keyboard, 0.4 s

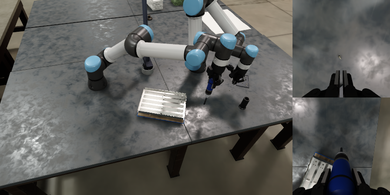R 383 788 824, -3 100 0, 25 1 -97, 38. L 648 983 1043, -2 100 6, -48 -6 88, 5. Camera 1076, 0 74 67, 100 0 0

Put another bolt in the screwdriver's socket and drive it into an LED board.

R> x37 L> a2 f10 w6 k1 q21 l2 z2
